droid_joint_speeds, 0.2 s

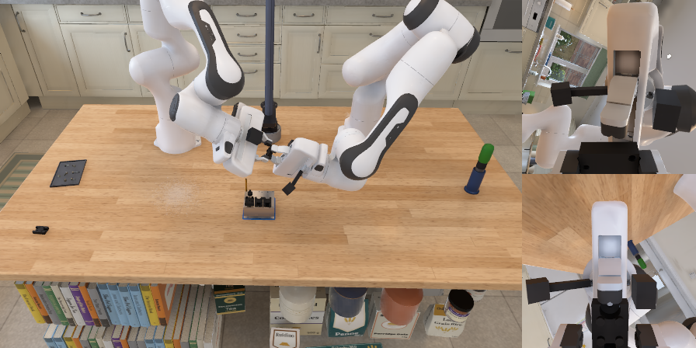R joints 41 3 -11 137 80 53 -95, 460 -6 247, -14 82 -55, -87 17 47, 38. L joints -38 42 56 138 96 74 -51, 456 13 236, 1 -94 34, 50 30 81, 38. Camera 1416 6 894, -79 -2 -61, -2 100 0

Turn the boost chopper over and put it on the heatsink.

[0.00, 0.02, 0.00, -0.01, 0.01, 0.00, 0.00, 0.53, 0.00, 0.00, 0.00, 0.00, 0.00, 0.00, 0.00, 0.65]
